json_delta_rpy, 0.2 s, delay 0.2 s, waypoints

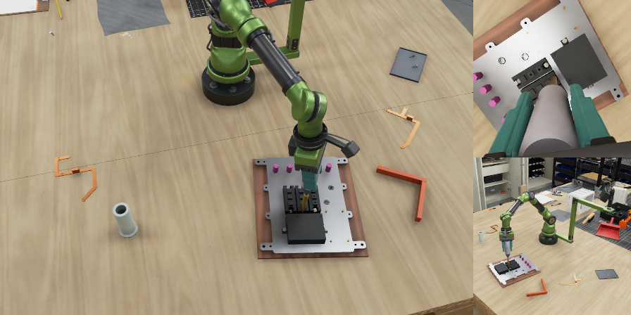R 512 76 182, 10 14 -98, 83 -56 0, 39. Camera 1047 -240 1033, -59 15 -79, 24 97 0

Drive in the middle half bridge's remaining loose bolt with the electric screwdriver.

{"arm": {"position": {"x": 2.4, "y": -0.6, "z": -2.3}, "rotation": {"roll": 0.0, "pitch": 0.1, "yaw": 0.1}, "grip": 0.32}}
